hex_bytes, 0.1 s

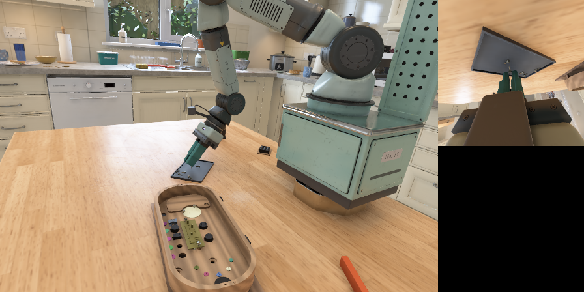R -68 340 771, -51 82 -26, 46 0 -89, 7. Camera 370, 2 35 94, 100 -7 0

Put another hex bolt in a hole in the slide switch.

800800800800800800DE8
